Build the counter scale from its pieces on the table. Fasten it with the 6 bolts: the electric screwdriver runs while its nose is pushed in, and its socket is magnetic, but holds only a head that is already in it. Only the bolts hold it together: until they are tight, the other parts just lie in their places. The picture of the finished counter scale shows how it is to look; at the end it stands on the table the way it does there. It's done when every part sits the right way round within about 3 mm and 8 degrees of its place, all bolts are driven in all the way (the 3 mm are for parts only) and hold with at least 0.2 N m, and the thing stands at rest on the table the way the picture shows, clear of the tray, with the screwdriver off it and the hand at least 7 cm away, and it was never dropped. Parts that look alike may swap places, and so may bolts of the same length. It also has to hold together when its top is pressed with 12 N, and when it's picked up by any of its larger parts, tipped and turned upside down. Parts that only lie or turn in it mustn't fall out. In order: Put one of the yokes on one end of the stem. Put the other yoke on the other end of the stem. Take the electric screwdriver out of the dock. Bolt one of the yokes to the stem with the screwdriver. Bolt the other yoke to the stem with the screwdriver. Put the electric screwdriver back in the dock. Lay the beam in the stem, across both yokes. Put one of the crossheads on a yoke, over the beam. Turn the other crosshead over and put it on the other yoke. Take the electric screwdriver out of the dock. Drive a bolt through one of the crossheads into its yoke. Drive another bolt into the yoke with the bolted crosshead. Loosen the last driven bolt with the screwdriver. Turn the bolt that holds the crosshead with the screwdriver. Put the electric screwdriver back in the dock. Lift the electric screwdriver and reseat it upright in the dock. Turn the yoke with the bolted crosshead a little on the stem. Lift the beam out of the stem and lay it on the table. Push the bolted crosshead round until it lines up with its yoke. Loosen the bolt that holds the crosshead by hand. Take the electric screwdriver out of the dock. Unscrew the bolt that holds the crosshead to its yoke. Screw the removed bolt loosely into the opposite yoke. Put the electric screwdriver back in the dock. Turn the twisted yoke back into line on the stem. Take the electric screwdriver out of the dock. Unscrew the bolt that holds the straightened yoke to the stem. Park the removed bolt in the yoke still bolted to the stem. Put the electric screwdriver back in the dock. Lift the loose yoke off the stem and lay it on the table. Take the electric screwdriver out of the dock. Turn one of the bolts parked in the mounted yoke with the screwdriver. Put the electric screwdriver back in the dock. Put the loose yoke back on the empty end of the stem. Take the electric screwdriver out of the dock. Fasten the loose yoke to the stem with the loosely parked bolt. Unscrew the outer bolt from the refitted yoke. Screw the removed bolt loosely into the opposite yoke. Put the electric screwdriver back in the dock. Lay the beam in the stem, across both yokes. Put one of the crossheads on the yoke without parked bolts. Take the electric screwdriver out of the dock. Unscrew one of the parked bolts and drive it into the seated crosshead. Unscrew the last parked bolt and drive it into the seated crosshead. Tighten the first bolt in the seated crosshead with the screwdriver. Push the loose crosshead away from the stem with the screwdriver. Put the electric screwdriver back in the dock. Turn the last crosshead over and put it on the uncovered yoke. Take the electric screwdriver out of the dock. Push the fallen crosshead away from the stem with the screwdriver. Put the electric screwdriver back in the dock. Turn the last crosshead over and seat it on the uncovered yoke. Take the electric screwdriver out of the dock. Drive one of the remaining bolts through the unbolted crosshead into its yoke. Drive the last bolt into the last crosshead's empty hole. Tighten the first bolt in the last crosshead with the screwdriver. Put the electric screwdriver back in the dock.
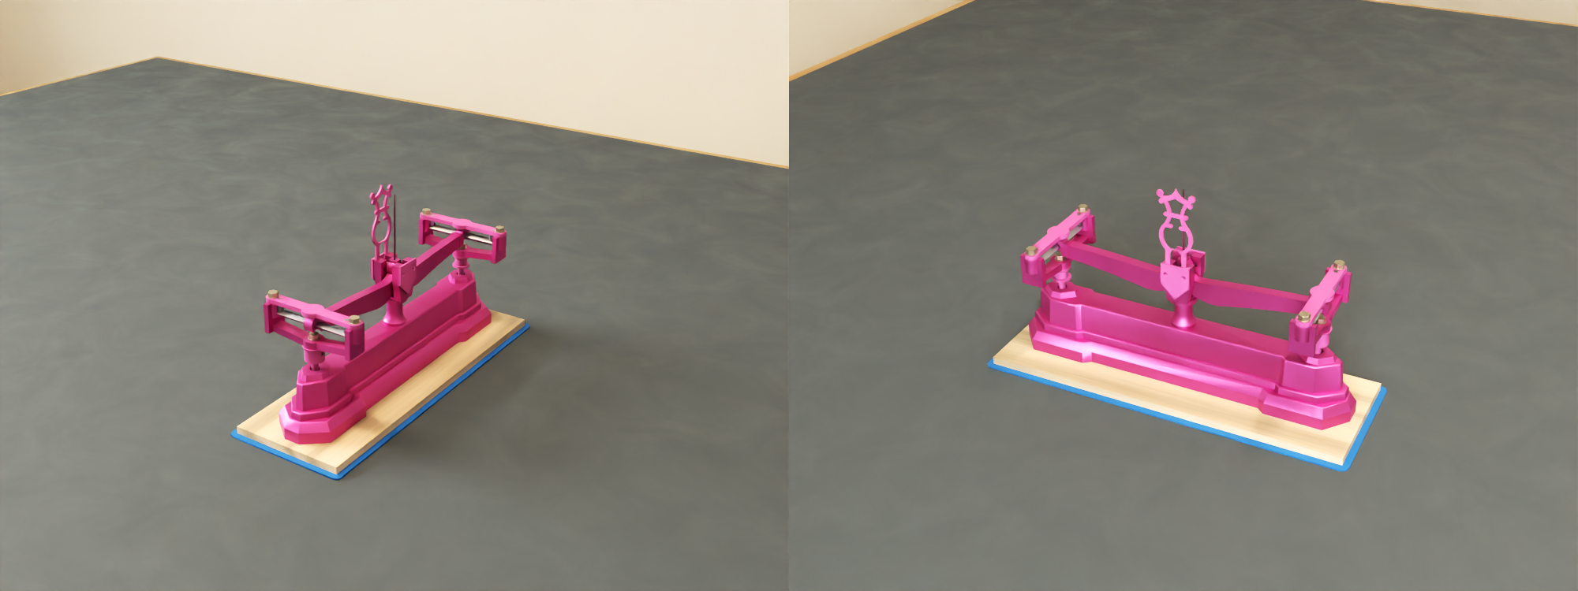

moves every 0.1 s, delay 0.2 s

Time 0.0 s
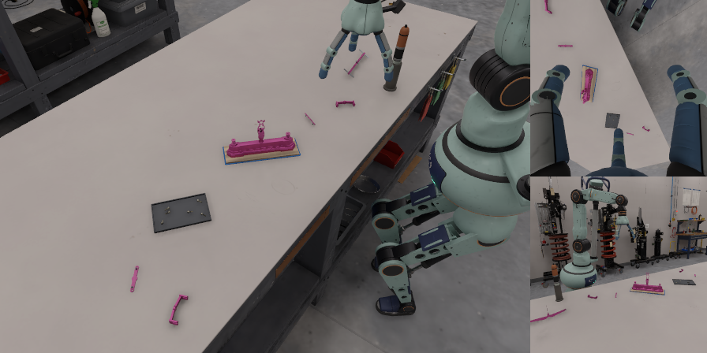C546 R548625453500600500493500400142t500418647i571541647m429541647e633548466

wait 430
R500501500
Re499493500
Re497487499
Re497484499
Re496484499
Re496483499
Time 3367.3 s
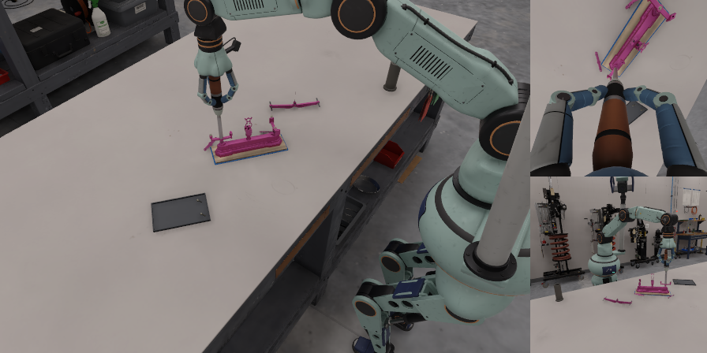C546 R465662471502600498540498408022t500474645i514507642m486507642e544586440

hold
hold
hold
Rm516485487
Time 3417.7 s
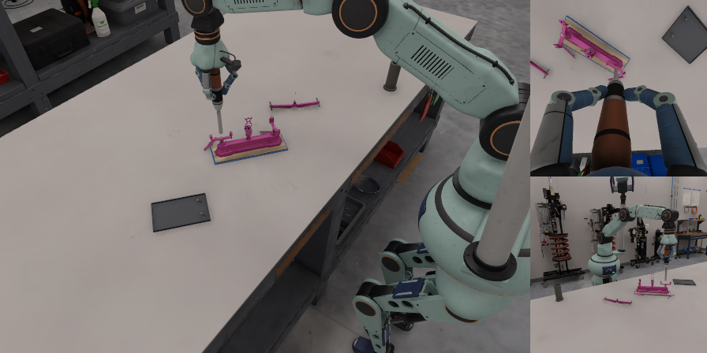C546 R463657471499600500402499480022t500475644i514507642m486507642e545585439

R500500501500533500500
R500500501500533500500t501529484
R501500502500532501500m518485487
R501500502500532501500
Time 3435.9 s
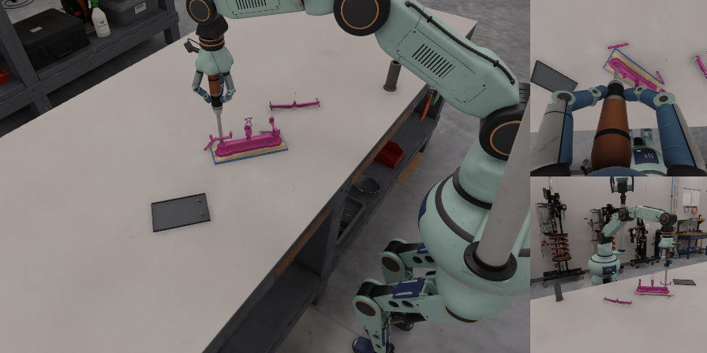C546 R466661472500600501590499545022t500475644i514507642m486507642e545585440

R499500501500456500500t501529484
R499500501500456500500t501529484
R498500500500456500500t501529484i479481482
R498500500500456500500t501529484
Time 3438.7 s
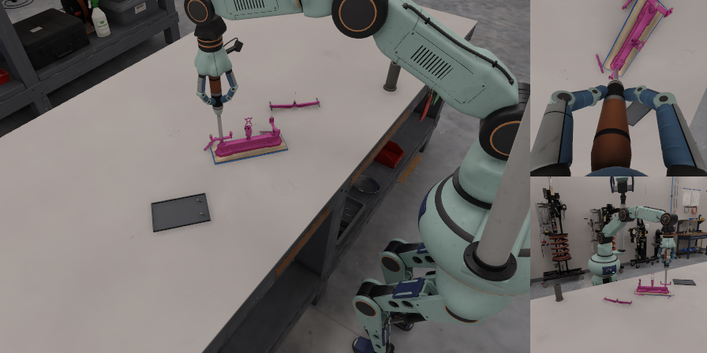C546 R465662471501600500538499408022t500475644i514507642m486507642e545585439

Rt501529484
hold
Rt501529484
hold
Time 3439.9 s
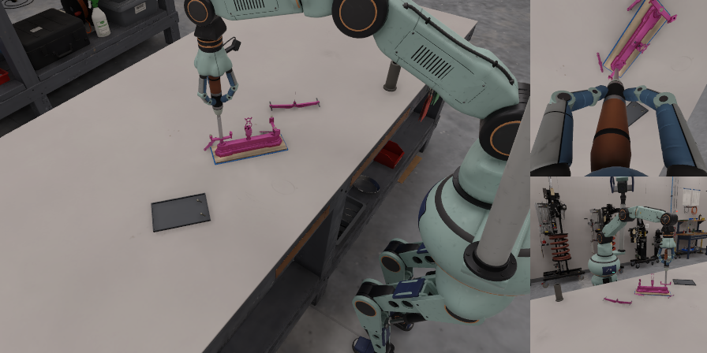C546 R465662471501600500540500408022t500475644i514507642m486507642e545585439

hold
hold
hold
hold
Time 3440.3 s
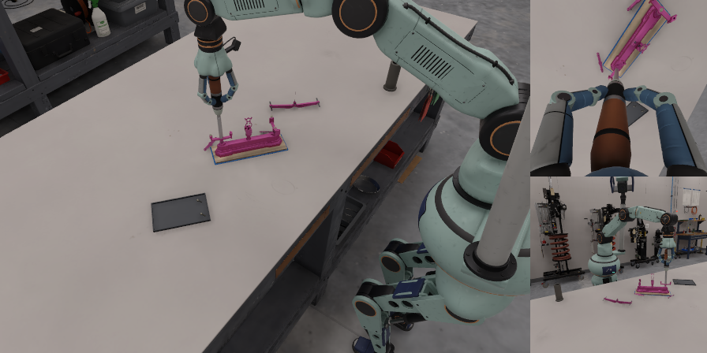C546 R465662471501600500540500408022t500475644i514507642m486507642e545585439

hold
hold
hold
hold
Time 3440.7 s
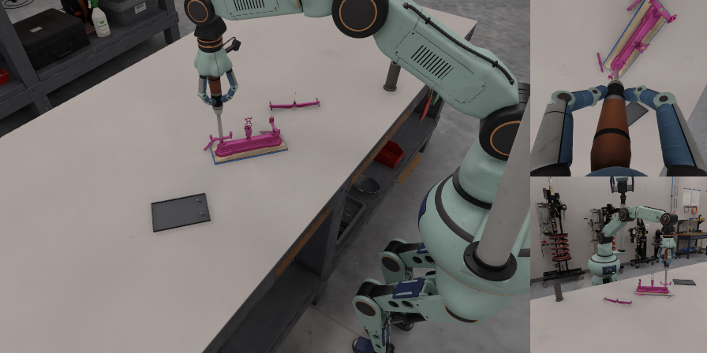C546 R465662471501600500540500408022t500475644i514507642m486507642e545585439

hold
hold
hold
hold
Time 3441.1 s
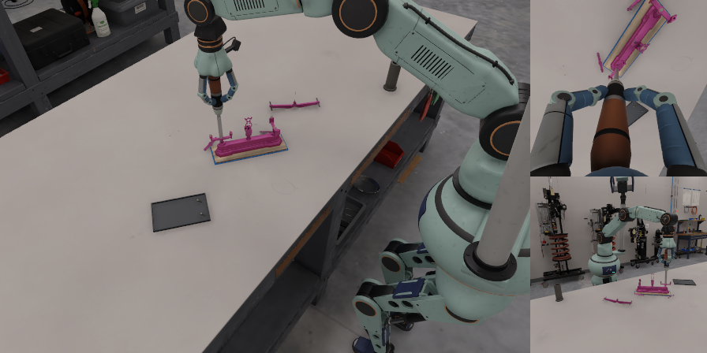C546 R465662471501600500540500408022t500475644i514507642m486507642e545585439

hold
hold
hold
hold
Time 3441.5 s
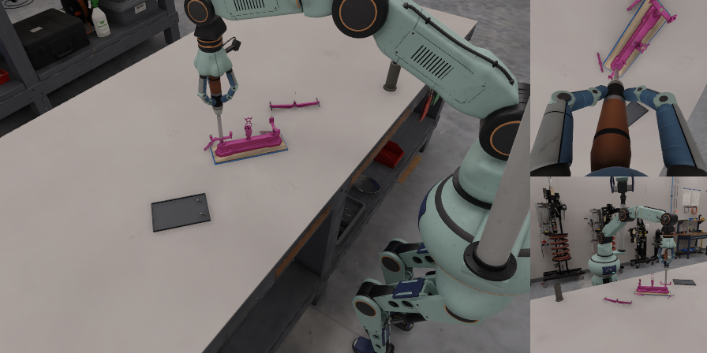C546 R465662471501600500540500408022t500475644i514507642m486507642e545585439

hold
hold
hold
hold
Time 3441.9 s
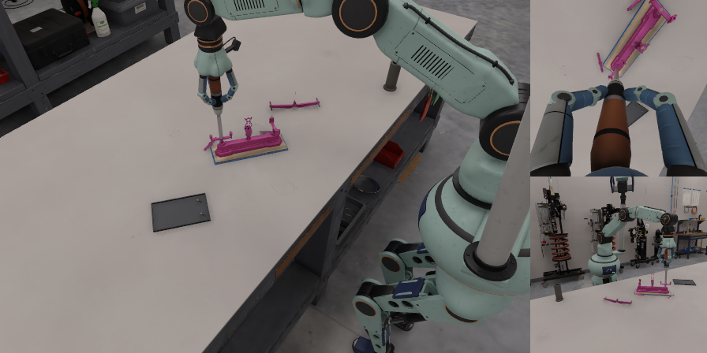C546 R465662471501600500540500408022t500475644i514507642m486507642e545585439

hold
hold
hold
R500497500
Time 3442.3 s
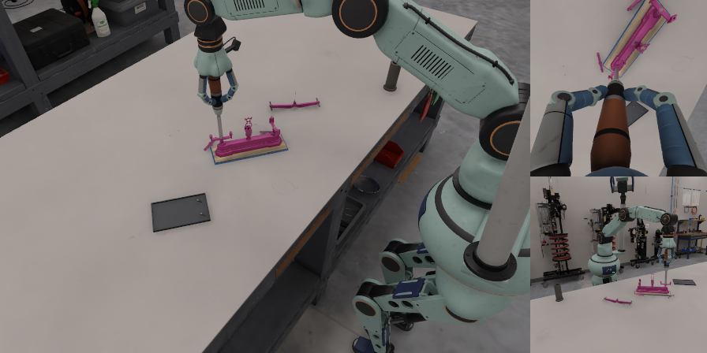C546 R465662471501600500540500408022t500475644i514507642m486507642e545585439

R500495500
R500492500m518484485
R500490500500502500500
R500489499500506500500
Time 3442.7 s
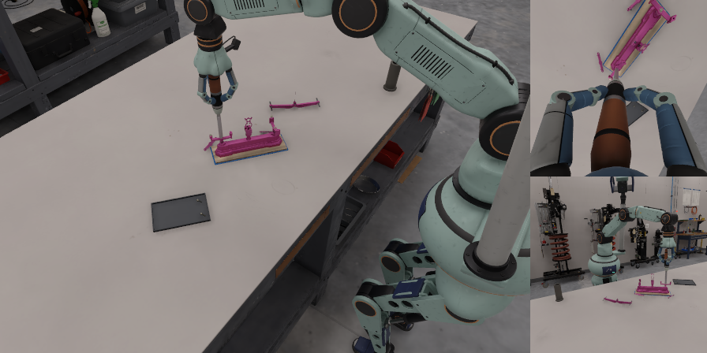C546 R465661471501600500540500408022t500475644i514507642m486507642e545585439

R500490499500512500500
R500492499500518500500
R500495499500524500500
R499498499500529500500
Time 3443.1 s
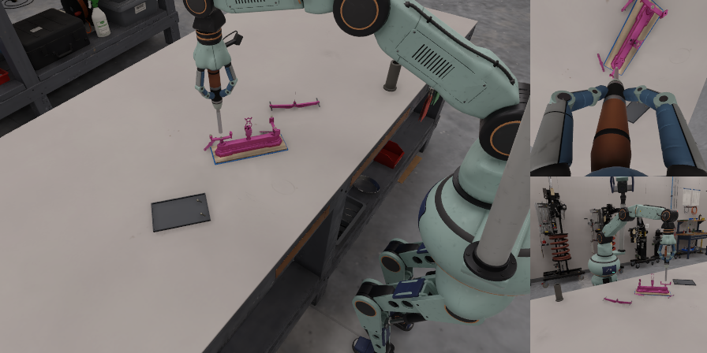C546 R465657471501600500527500404022t500475644i514507642m486507642e545584439

R499499500500532500500
R499500500500533500500
R499500500500533501500
R499500500501532501500
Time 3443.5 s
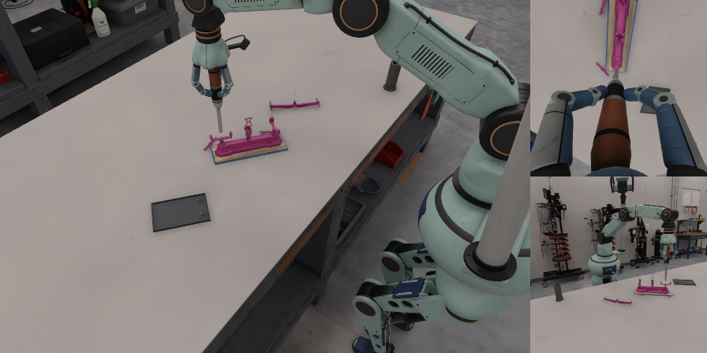C546 R465656470501600500476500403022t500475644i514507642m486507642e545585439

R499500500501533500500
R499500500500533500500
R499500500500532501500
R500500500500532501500
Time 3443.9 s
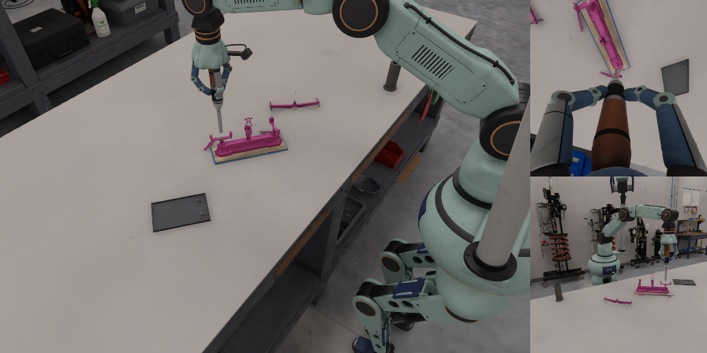C546 R464656470501600500437501423022t500475644i514507642m486507642e545585439

R500500500500533501500
R500500501500533501500
R500499501500533500500
R500499501499533500500
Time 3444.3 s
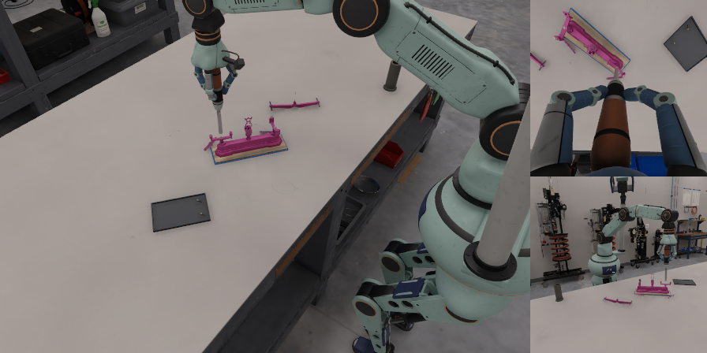C546 R464657471499600501405500468022t500475644i514507642m486507642e545584439

R500500501499533501500
R501500501500533501500
R501500501500533500500
R500500501500532500500
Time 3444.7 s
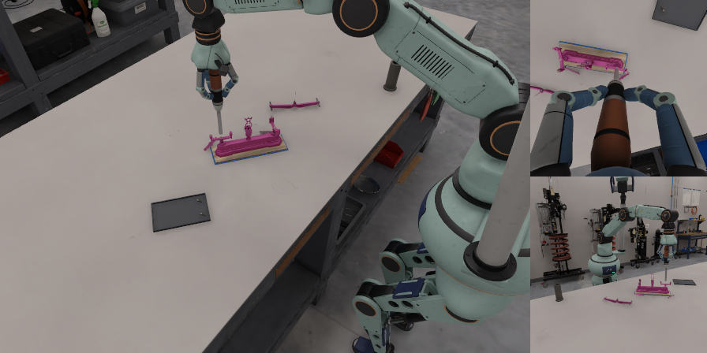C546 R464657471499600500401499512022t500475644i514507642m486507642e545585439

R500500501500532501500
R501500501500533501500
R501499501499533501500
R501500501499533501500
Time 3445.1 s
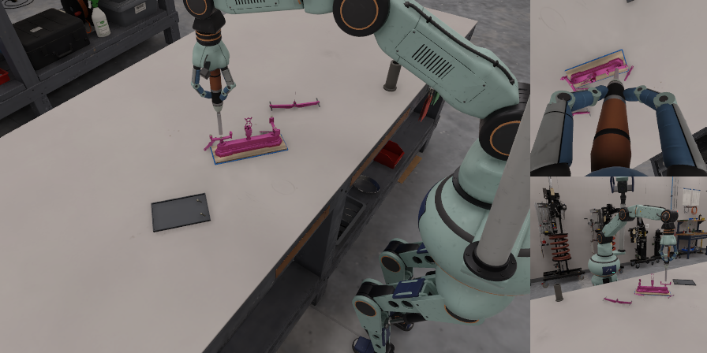C546 R464658472499600501423498563022t500475644i514507642m486507642e545584439

R501500501500533500500
R502501501500532500500
R502501501499533500500
R502500501499533501500
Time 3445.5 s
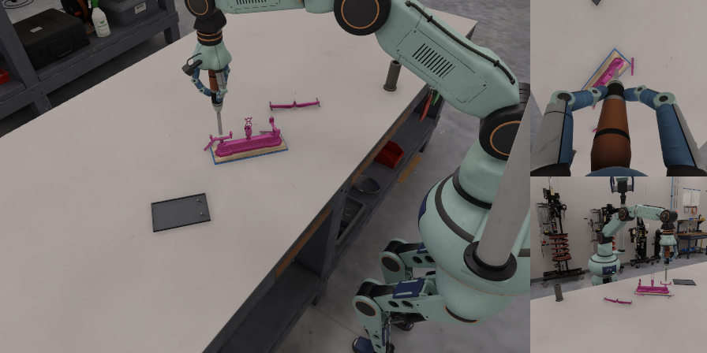C546 R464658472499600501463498593022t500475644i514507642m486507642e545584439

R501500500500533501500
R501499500500532500500
R501499500499532500500
R501500500499533501500
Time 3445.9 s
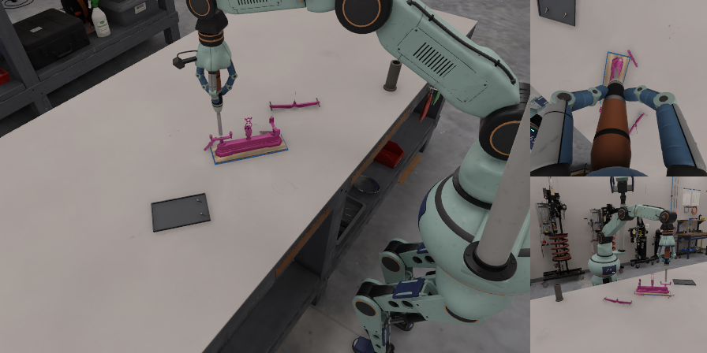C546 R465658472499600501513499599022t500475644i514507642m486507642e546583439

R502500500500533501500
R502500499500532500500
R501500499499532500500
R501500499499533500500
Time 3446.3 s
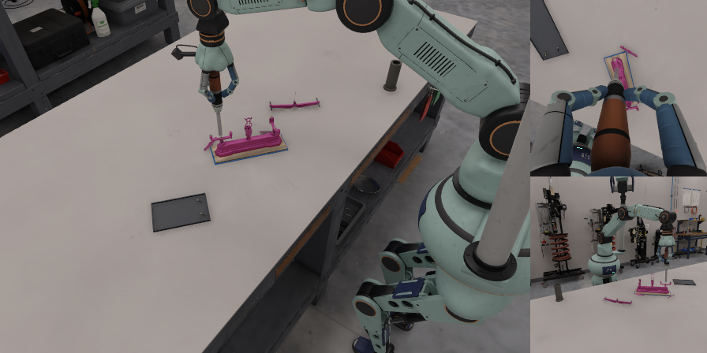C546 R466659472499600501554500584022t500475644i514507642m486507642e546583439

R502500500500533500500
R501500499500533500500
R501500499500531501500
R501500499500527501500
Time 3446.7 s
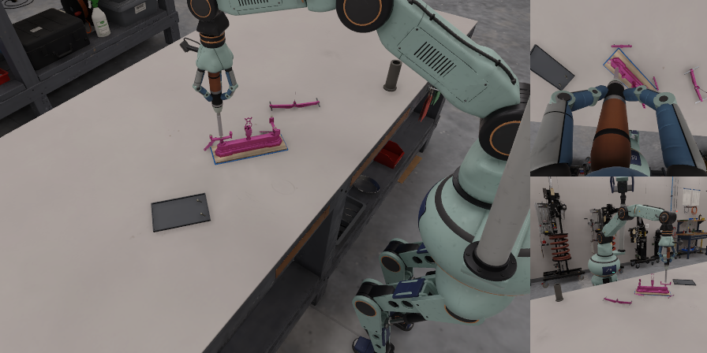C546 R466659472500600501591500542022t500475644i514507642m486507642e546583439

R501499499499521500500
R500499499499515500500
R500500499500509500500
hold
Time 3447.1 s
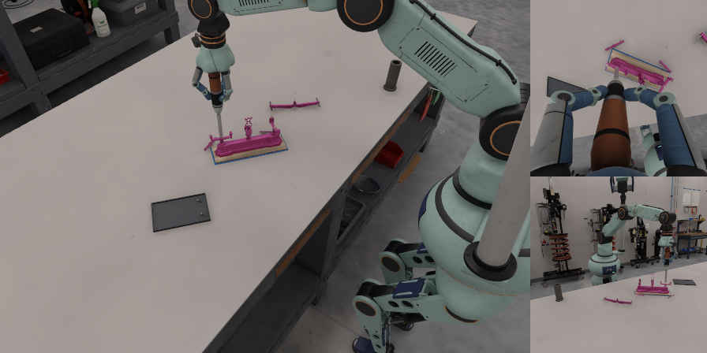C546 R466660472499600501600501510022t500475644i514507642m486507642e546582439

hold
hold
hold
hold
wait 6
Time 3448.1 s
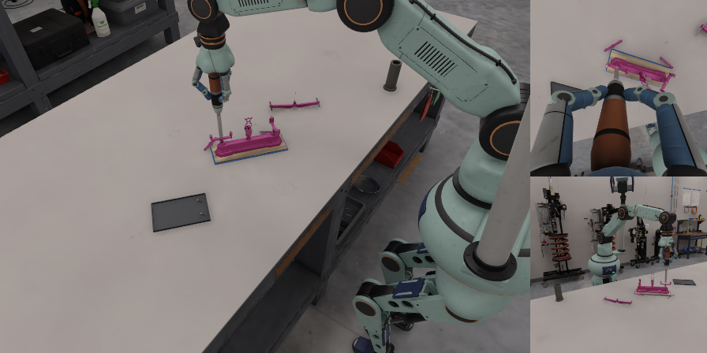C546 R466660471499600501600500507022t500475644i514507642m486507642e546582439

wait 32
R500499501
hold
R500501501
R501502501
R501502501
R500502500
R500502500
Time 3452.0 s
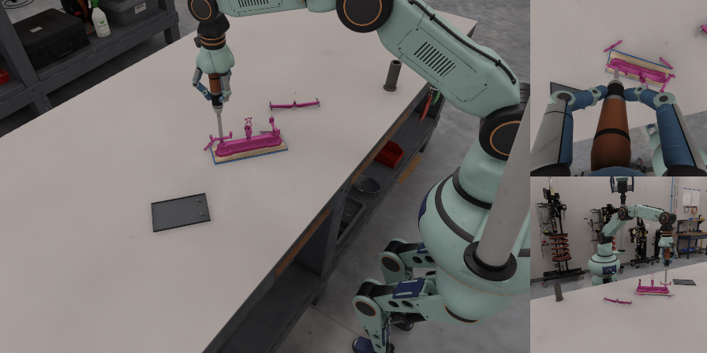C546 R466661472500600501600500507022t500475644i514507642m486507642e546582439

R500503500
R500499500t501528484
hold
hold
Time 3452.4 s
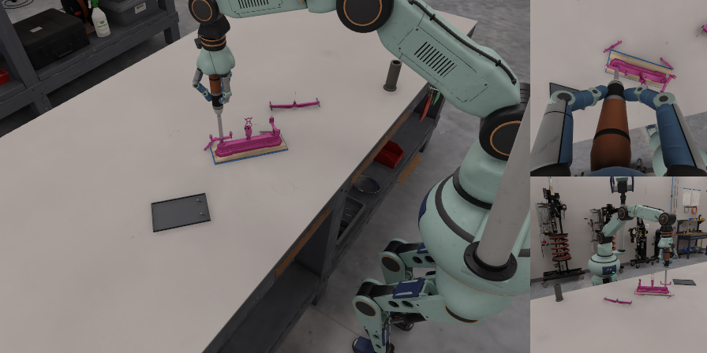C546 R466661472499600501600501507022t500475644i514507642m486507642e546583439

Rt501529484
hold
hold
hold
hold
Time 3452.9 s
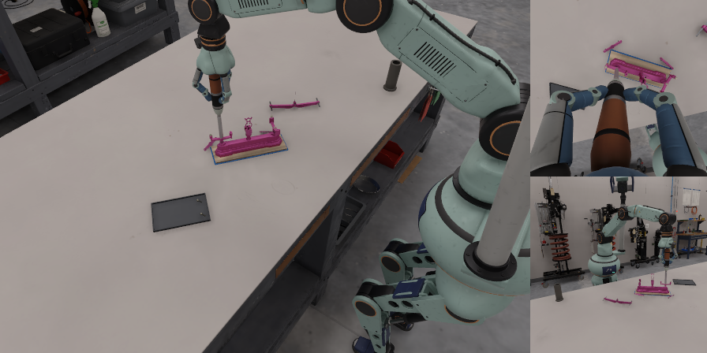C546 R466661472499600501600500507022t500475644i514507642m486507642e546583439

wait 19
R500498500
R500497500
hold
R500499500
R500501500
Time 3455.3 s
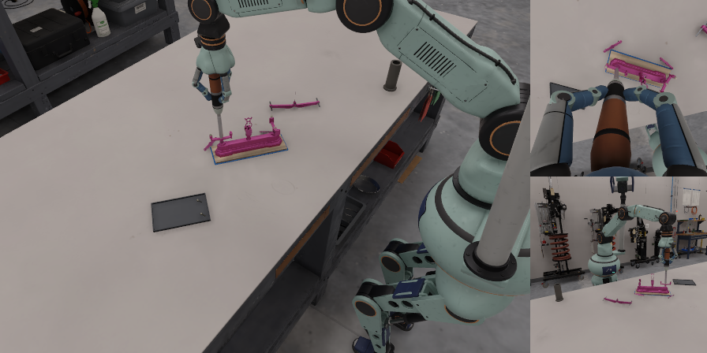C546 R466661472499600501600500507022t500475644i514507642m486507642e546583439

R500502500
R500502500
R500499500
hold
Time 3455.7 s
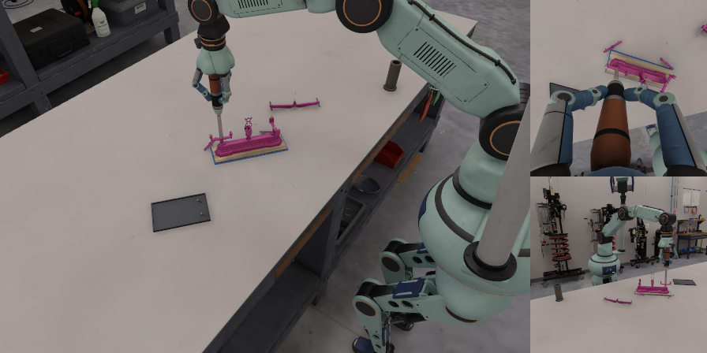C546 R466661472499600501600500507022t500475644i514507642m486507642e546583439

Ri479481481
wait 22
R500499500500499500500
R500500501500492500500
R500500501500482500500
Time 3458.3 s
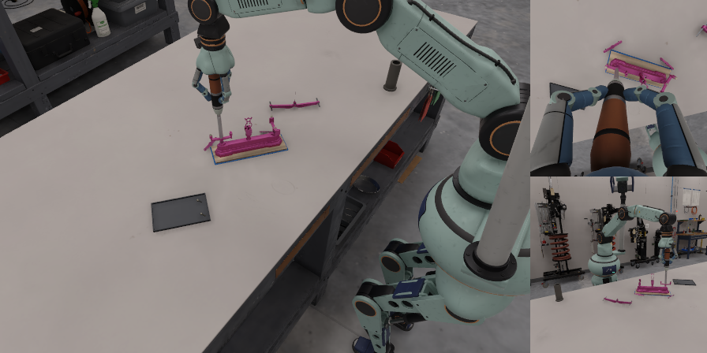C546 R466661472500600501600500507022t500475644i514507642m486507642e546583439

R500500501500470500500t501528485
R500500502500461500500
R499500502500457500500
R499499502500456500500
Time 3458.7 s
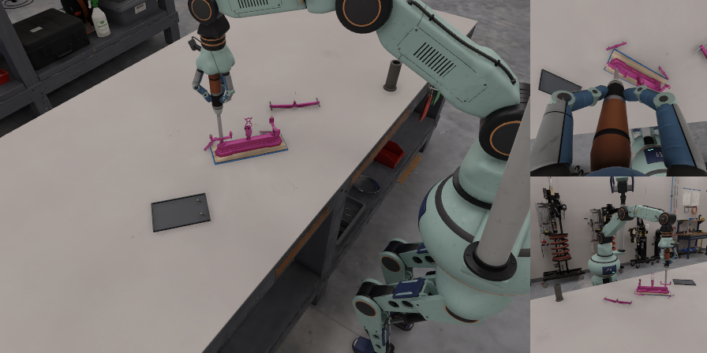C546 R466661472499600501591500541022t500475644i514507642m486507642e546583440

R498499502500456500500t501529484
R498499501500456500500
R498499501500456500500
R498499501500456501500
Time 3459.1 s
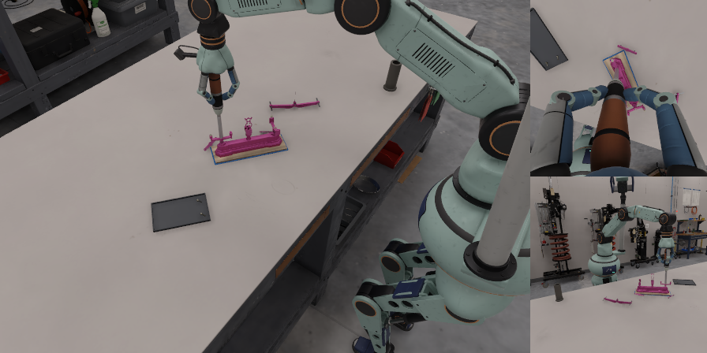C546 R465661473499600500546501589022t500475644i514507642m486507642e545585440

R498499500500456500500t501528485
R498499500500455500500
R498500499500455500500t501529484
R499499499500456500500
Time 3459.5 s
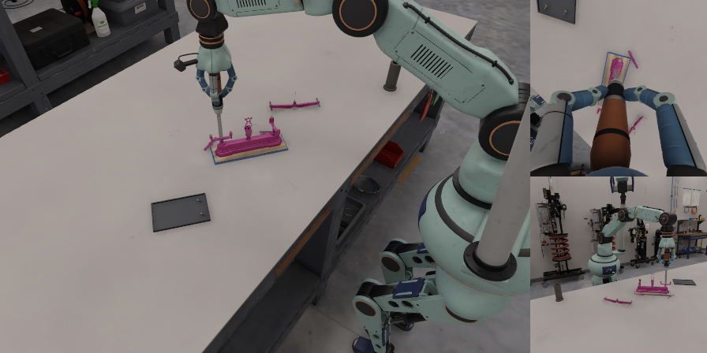C546 R465661473499600499489501599022t500475644i514507642m486507642e545586441

R498499499500456500500
R498498499500456500500
R499499498500456500500t501528485
R500500497500456500500
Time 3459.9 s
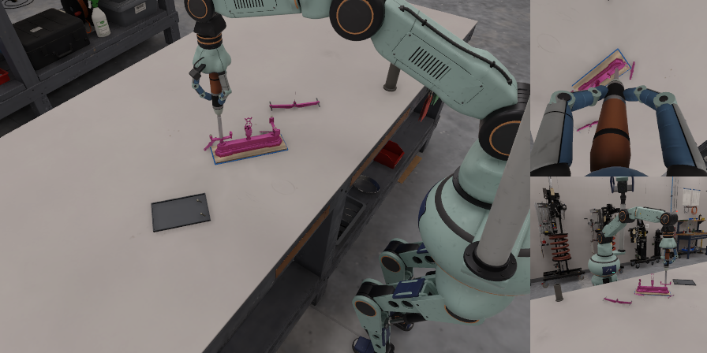C546 R464661473500600498429501570022t500475644i514507642m486507642e544588441

R500499497500456500500t501529484
R500499497500455499500
R500499497500456499500
R500500498500456500500t501528485
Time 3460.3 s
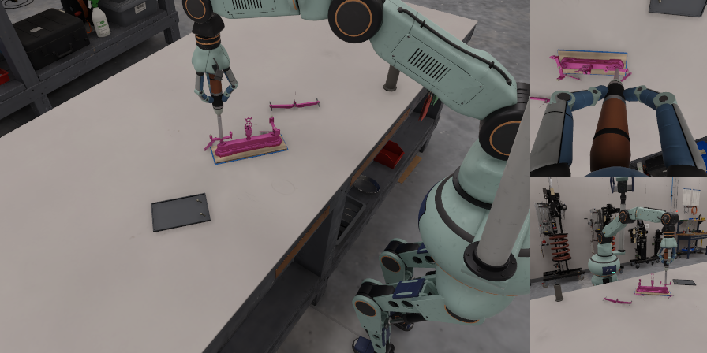C546 R463661472500600498400500510022t500475644i514507642m486507642e543588440

R501500498500456500500
R501500498500456500500
R501500498500456500500t501529484i480481482
R502500498500455500500
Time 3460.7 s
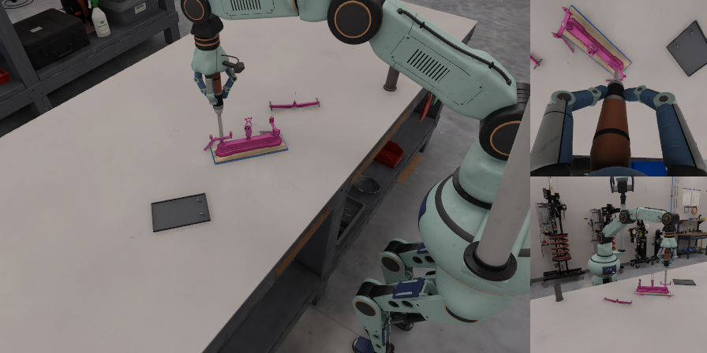C546 R464661471502600499421501439022t500475644i514507642m486507642e543588440

R502500499500455500500t501528485
R502500499500456500500
R502500500500456500500
R502500500500458500500
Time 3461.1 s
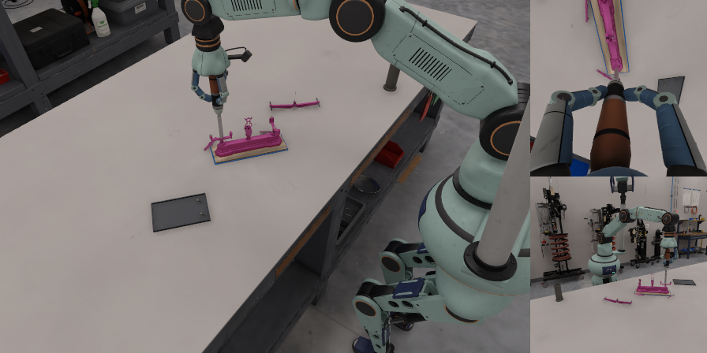C546 R464661471502600500478500402022t500475644i514507642m486507642e544587439

R502500500500466500500
R501500500500476500500
R501500500500488500500
hold
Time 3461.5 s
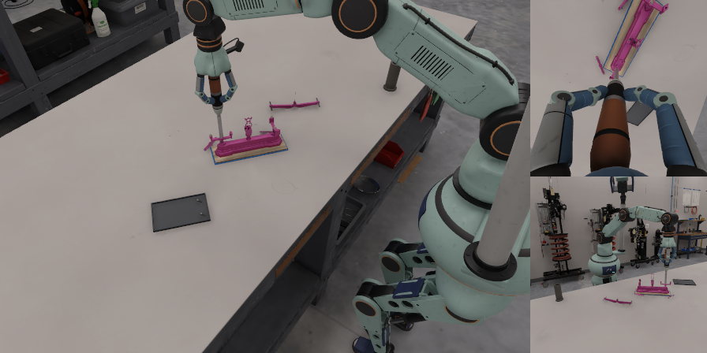C546 R465661471501600501534500406022t500475644i514507642m486507642e545585439

hold
hold
hold
hold
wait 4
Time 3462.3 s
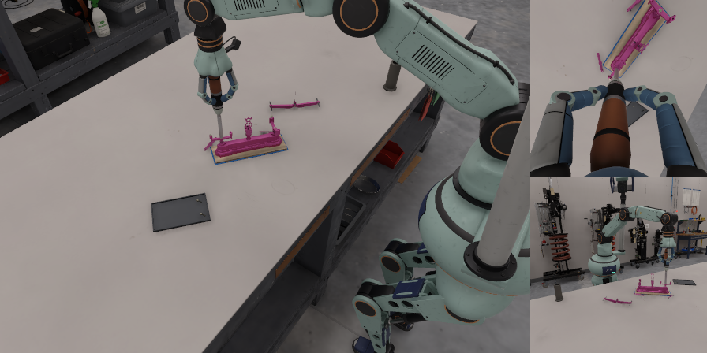C546 R465661471501600501540500408022t500475644i514507642m486507642e545585439

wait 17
R500499500
R500498500
R499496500t501529484
R500493500
R500490500500502500500
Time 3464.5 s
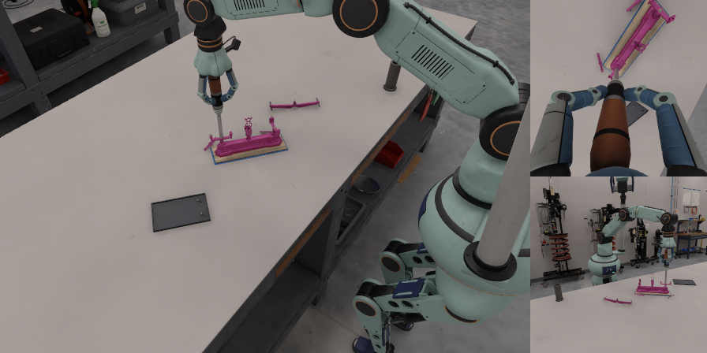C546 R465661471501600501540500408022t500475644i514507642m486507642e545585439

R500489500500506500500
R500490500500511500500
R500492500500518501500
R500495500501525501500
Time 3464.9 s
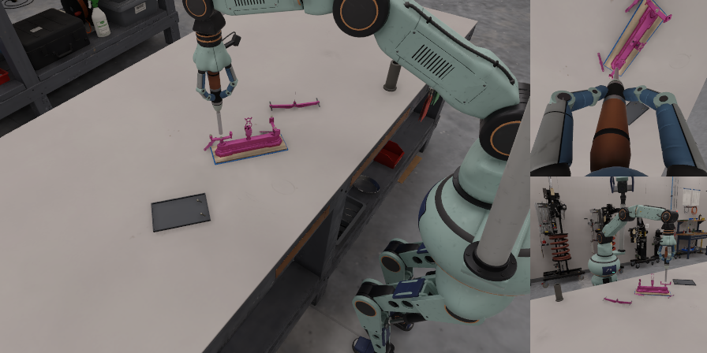C546 R465657471501600501534500406022t500475644i514507642m486507642e545584439

R500498499501530500500
R499500499500532500500
R498501499500532501500
R499500499500532501500
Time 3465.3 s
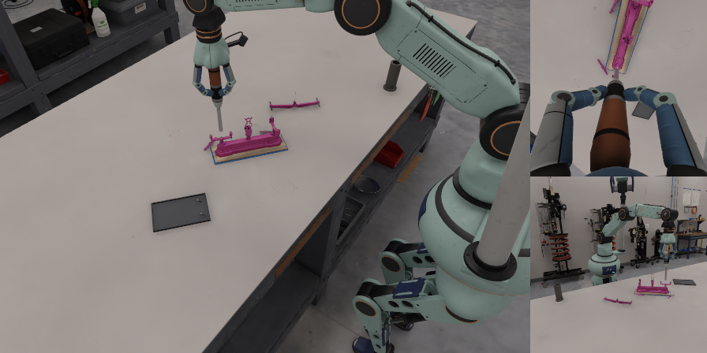C546 R465656470501600501494501400022t500475644i514507642m486507642e545584438

R500499499500532501500
R500500500500533501500
R500500501500533501500
R499500501500533501500
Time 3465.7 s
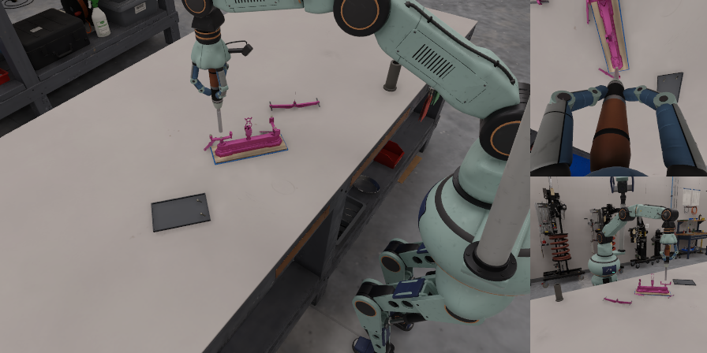C546 R464656470500600501453501412022t500475644i514507642m486507642e545584438

R499499500500533501500
R499500500500532501500
R500500501500532501500
R500500501499533501500
